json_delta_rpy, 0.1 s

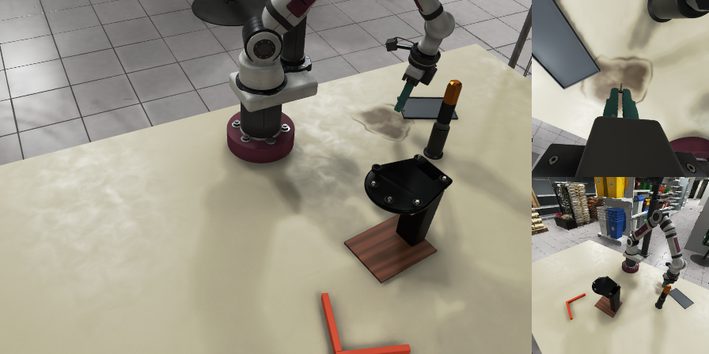R 87 354 69, -15 -9 -98, 55 -84 -1, 6. Camera 937 -445 871, -65 32 -69, 42 91 2

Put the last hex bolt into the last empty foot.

{"arm": {"position": {"x": 6.8, "y": -18.8, "z": 9.7}, "rotation": {"roll": -2.0, "pitch": 2.5, "yaw": 4.0}, "grip": 0.07}}
